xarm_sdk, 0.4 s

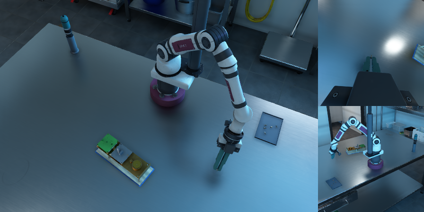R 297 351 78, 49 -4 -87, 22 -96 17, 6. Camera 804 348 1128, -52 -25 -82, -44 90 0
arm.set_servo_cartesian([296.8, 351.1, 78.1, 168.8, -27.5, 18.1])
arm.set_gripper_position(65)

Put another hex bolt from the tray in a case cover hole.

arm.set_servo_cartesian([350.8, 263.5, 84.4, 144.0, -19.8, 46.2])
arm.set_gripper_position(1)
